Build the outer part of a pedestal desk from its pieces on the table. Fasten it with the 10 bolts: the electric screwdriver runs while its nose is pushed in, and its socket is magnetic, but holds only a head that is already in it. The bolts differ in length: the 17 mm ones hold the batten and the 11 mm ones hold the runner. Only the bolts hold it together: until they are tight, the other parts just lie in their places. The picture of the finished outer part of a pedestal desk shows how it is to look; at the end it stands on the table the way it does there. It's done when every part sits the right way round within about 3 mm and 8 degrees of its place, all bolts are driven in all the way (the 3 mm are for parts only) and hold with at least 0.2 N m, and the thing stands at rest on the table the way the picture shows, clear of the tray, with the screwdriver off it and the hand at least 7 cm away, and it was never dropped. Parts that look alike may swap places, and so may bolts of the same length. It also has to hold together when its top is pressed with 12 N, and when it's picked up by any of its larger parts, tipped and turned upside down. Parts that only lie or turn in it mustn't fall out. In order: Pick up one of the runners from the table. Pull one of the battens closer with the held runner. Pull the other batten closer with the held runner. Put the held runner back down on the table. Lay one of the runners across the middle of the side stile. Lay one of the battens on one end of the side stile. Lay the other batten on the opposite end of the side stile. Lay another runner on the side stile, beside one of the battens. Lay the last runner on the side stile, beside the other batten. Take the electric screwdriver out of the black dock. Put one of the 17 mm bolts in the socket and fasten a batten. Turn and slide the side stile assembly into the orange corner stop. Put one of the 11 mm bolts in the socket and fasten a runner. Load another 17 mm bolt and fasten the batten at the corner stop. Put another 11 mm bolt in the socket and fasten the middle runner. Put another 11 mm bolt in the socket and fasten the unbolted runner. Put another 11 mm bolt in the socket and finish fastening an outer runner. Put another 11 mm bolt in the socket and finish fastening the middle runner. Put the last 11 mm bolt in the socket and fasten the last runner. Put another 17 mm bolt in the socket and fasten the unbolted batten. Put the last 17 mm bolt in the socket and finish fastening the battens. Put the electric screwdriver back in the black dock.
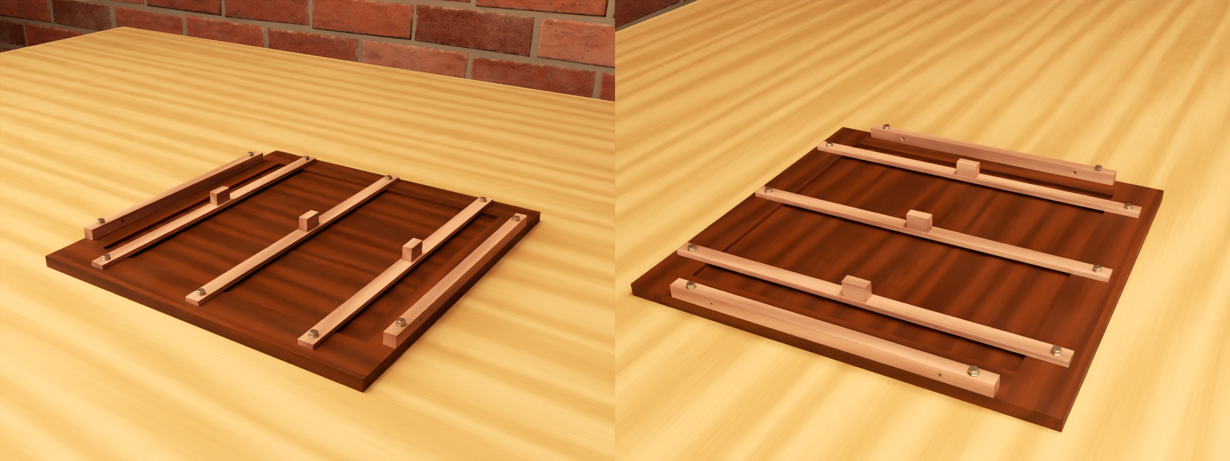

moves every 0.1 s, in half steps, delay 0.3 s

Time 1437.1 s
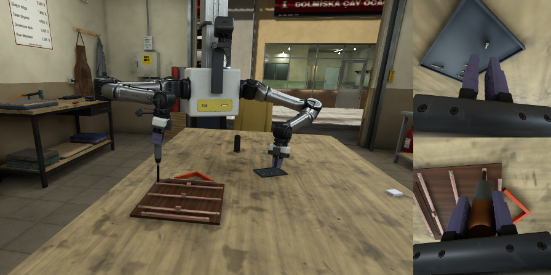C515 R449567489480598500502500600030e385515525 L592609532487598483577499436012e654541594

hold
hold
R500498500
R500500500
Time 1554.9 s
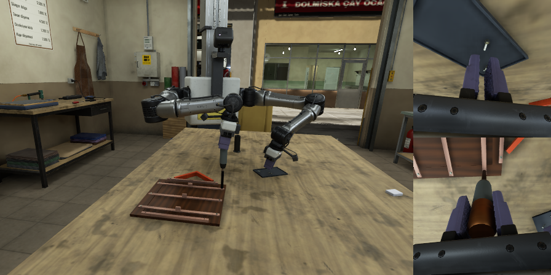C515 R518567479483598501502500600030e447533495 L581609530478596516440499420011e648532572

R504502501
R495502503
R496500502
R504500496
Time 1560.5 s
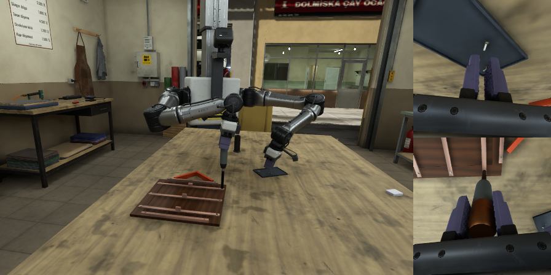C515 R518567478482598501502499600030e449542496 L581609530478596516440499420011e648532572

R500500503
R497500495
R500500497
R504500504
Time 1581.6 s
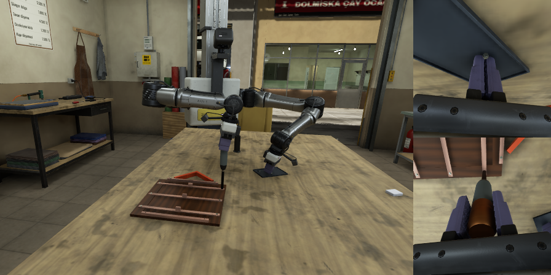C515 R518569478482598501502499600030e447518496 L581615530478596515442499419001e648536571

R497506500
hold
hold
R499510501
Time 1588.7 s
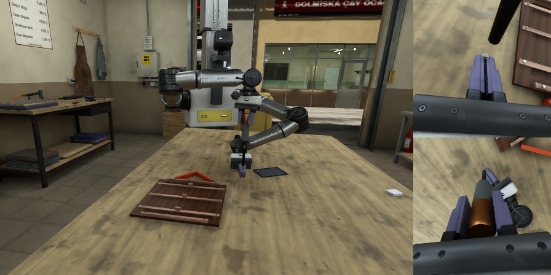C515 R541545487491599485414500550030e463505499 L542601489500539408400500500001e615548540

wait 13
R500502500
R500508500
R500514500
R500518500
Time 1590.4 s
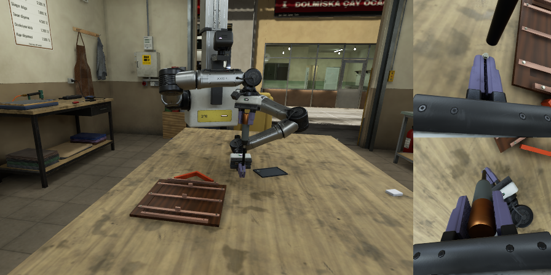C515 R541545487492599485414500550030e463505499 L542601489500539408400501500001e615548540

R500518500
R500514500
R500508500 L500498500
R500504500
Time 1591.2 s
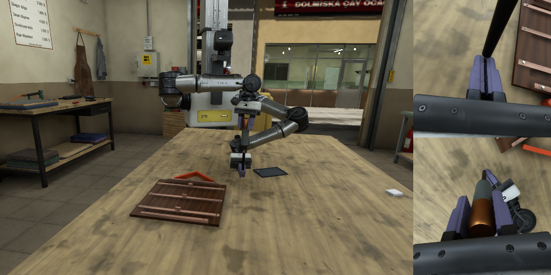C515 R541550487492599485414500550030e463508498 L542601489500539408400501500001e615548540

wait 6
R501500501
R503500503
hold
hold
R500498500503508500500
R499500501503524500500
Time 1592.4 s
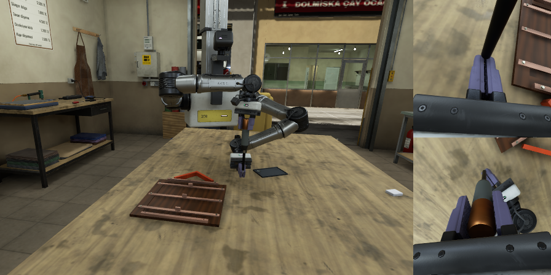C515 R541550487491598485414500550030e464508498 L542601489500539408400501500001e615548540

R499500501500536500500
R500500500500540500500
R501500499501540499500
R500500500500540500500
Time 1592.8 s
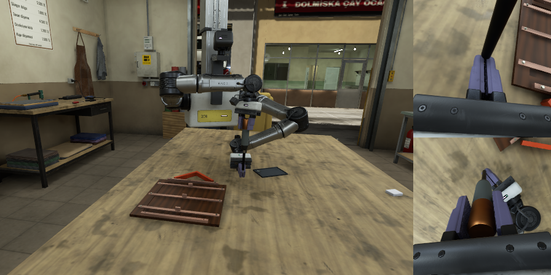C515 R541550487489599486422500562030e464508498 L542601489500539408400501500001e615548540

R500500503500540500500
R499500501500540500500
R497500500501540499500
R497500500501540499500
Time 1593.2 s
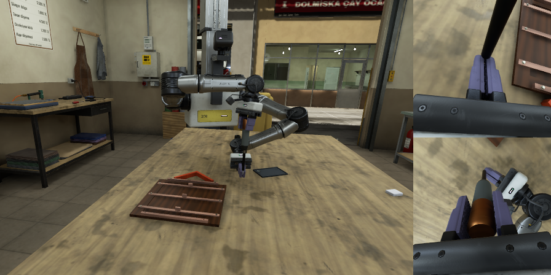C515 R541550487486598490443500582030e466508499 L542601489500539408400501500001e615548540

R499500501500540500500
R501500501500540500500
R501498501500540500500
R501498501500540500500
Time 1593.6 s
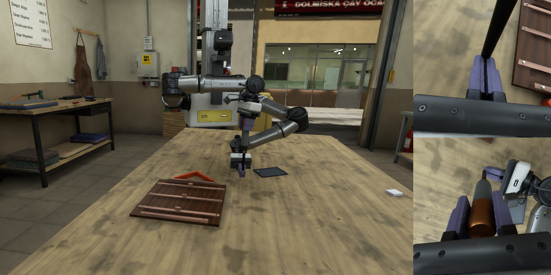C515 R540551488484599494469500595030e467508499 L542601489500539408400501500001e615548540

R500498500500540500500
R500500500500540500500
R500500500501524499500
R500500500500500500500
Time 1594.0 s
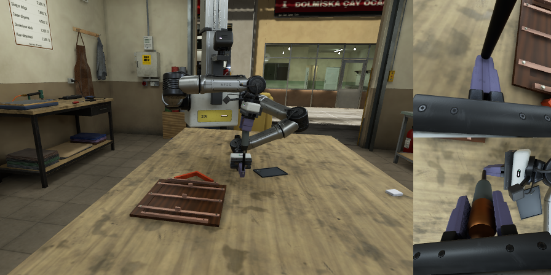C515 R541550488483598499497500600030e468508499 L542601489500539408400501500000e615548540

R500500500500486500500
hold
hold
hold
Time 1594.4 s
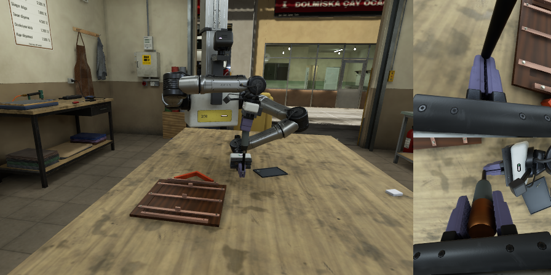C515 R540551488483599500503500600030e468509499 L542601489500539408400501500001e615548540

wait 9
L501498499497500500514
L501500499499500499510
L500500500500500500500
hold
hold
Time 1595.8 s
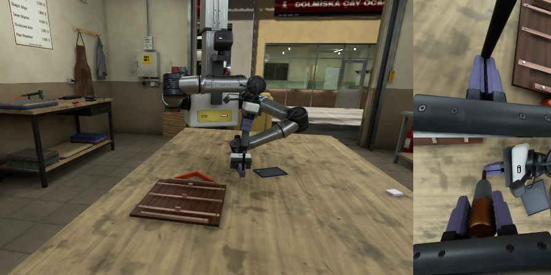C515 R540551488483599500502500600030e468509499 L542601489500539408400501500007e615548540

hold
hold
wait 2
L500500506
L500502518
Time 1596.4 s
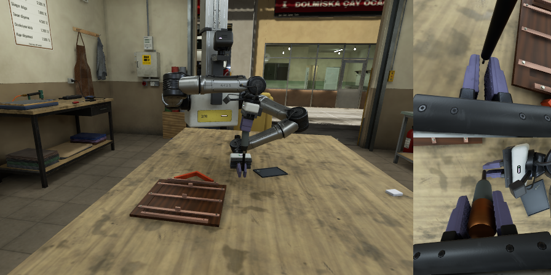C515 R540551488483599500502500600030e468509499 L542601489500539408400500500011e615548540

R500494500
R501488501 L500500503
R501478499 L500498500
R501470499 L501498517
R500464500e502474507 L501500535
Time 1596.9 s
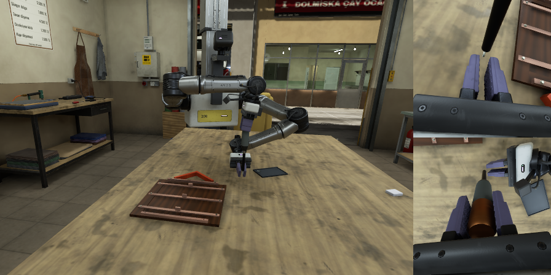C515 R540550488483599500502500600030e468509499 L542602492500539408400500500011e615549540

R500460503e502458513 L500500545
R500464503 L498500544
R500472500e502474510 L499500537
R500484497 L502500528
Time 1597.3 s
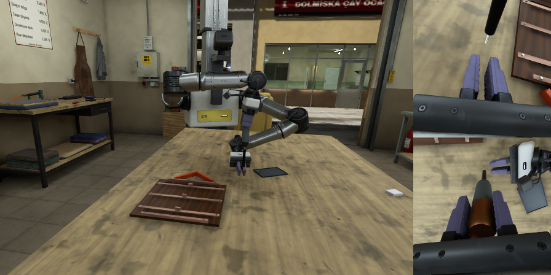C515 R541544488483599500502500600030e468503500 L542601496500539408400500500011e616550541

L501500520
R500498500 L501500511
hold
hold
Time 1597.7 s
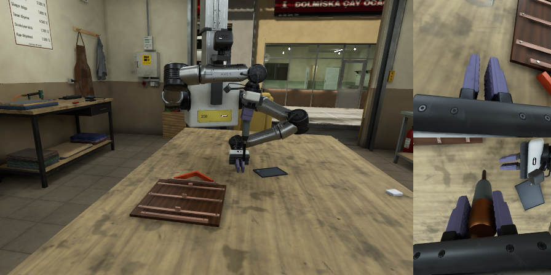C515 R541540488483599500502500600030e468500501 L542601503500539408400500500011e617551542

hold
hold
hold
hold
hold
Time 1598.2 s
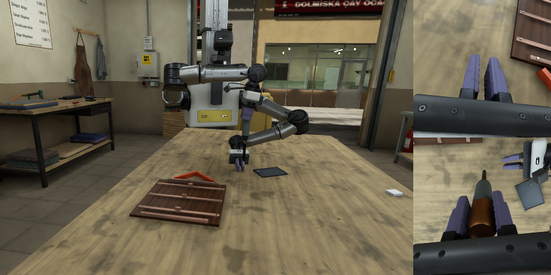C515 R541540488483599500502500600030e468500501 L542601504500539408400500500011e617551542

hold
hold
hold
hold
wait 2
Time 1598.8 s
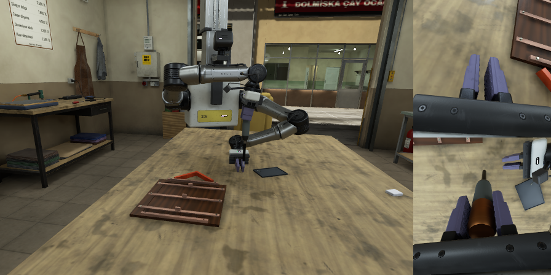C515 R540540488483599500502500600030e468500501 L542601504500539408400500500011e617551542

hold
hold
hold
hold
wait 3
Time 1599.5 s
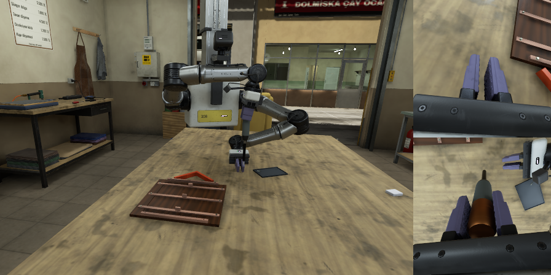C515 R540540488483599500502500600030e468500501 L542601504500539408400500500011e617551542

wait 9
R500494500 L501496499
R500484500e500484500 L501484499e499482499
R501470499e500472500 L500472500
R501468499 L499470499
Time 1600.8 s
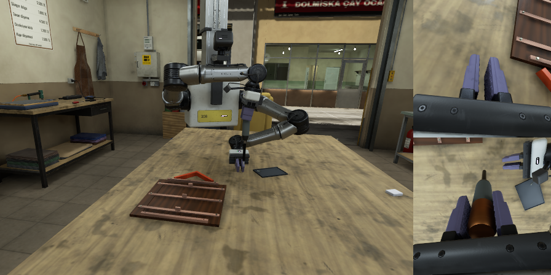C515 R540540488483599500502500600030e468500501 L542601504500539408400500500011e617551542

R500482500e500482500 L500484497
L500494500
R500496500
hold
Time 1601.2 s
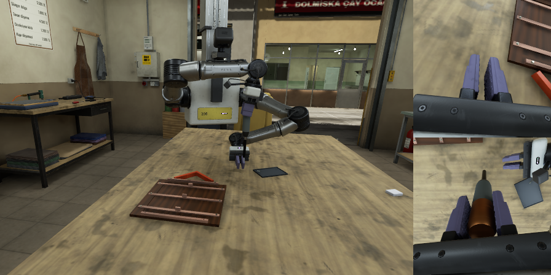C515 R541535488483599500502500600030e468496501 L542597504500539408400500500011e617546542

hold
hold
hold
B499500491
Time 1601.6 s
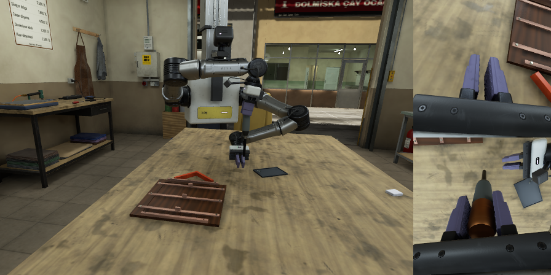C515 R541534488483599500502500600030e468495501 L542596504500539408400500500011e617546542

B499499475
B499497456
B499496443
B498496436
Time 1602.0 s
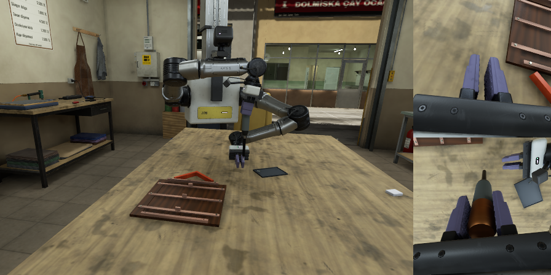C515 R537534488483599501505500600030e465495503 L539596504498539408400501503011e615546539

B498496437
B499497445
B500498460
B500499479
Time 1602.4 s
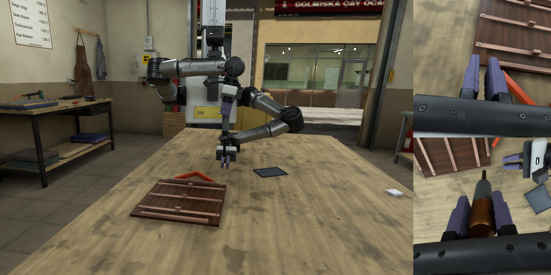C515 R513534485483599503522500598030e445495512 L517596500482539410402500520011e598546522

hold
hold
hold
hold
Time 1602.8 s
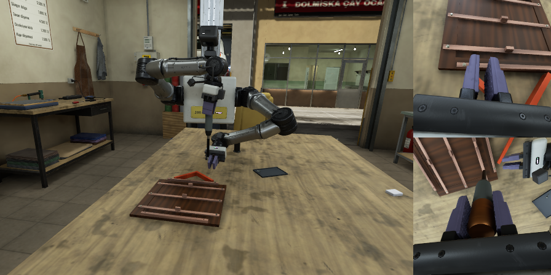C515 R502534485484599505529500596030e436495517 L508596499475539411404500527011e590546515

R499498499
hold
hold
hold
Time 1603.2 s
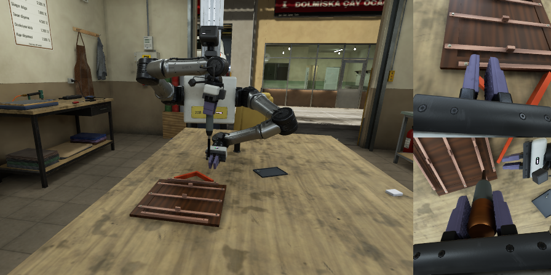C515 R503534485484599505529500596030e437495517 L508596499475539411404500527011e591546515

hold
hold
hold
hold
hold
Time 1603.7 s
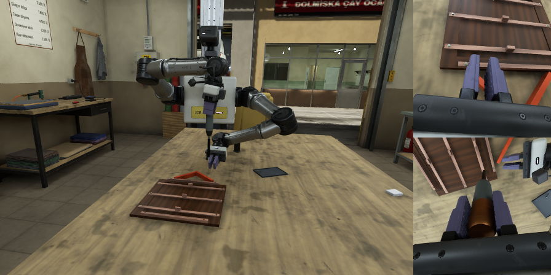C515 R503534485484599505529500596030e437495517 L508596500475539411404500527011e591546515

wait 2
R499498499
R496496496500496500500
R489496488500490500500
R482498478500482497500
R470504465500472497500 L500498497
R458508454501462496500 L498492496
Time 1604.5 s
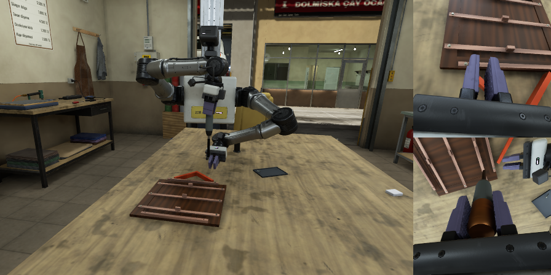C515 R502534484484599504527500596030e436495517 L508596500475539411404500527011e591546515

R447514442501456496500 L495484485
R441520434500450497500 L488480468501502499500
R436524430500446497500e469522499 L481478449503502500500
R438524429500444497500 L476476431503502500500
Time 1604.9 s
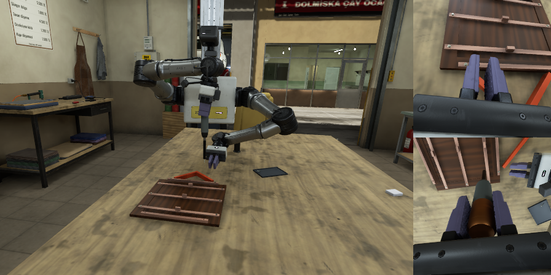C515 R495535476486599502505499600030e431499517 L508595499475539411404500527011e591545515

R436526430499444499500 L471474415503502500503
R435528432499444499500 L470478404504504498500
R432528432499446499500 L471480400504504498496
R432526432497446500500 L471482397504504498500
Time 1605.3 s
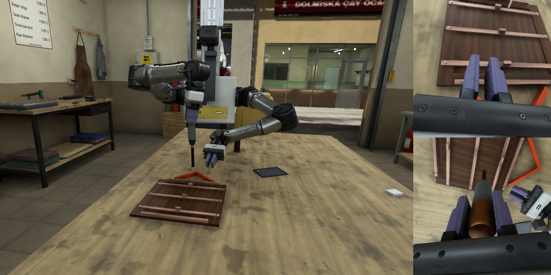C515 R482541462488599497468499595030e425504516 L504591487474540412404501529011e589539514

R434526433496444502500e490518499 L470482398504504498491e467472489
R433526430496444502500 L471484400
R436526430496446502500 L470484401504504498493
R442528435496450502500 L470486401506504500500
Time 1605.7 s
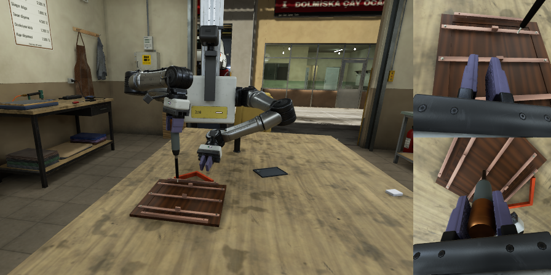C515 R468547448491599492434500575030e422509516 L498587467473543414405501531012e584533512

R453528445496454502500 L473486401506504500500
R462526456496464502500 L476490401507506498500
R475518467496474502500 L477494402505506497500
R486514480499484501500 L483502402508506497500
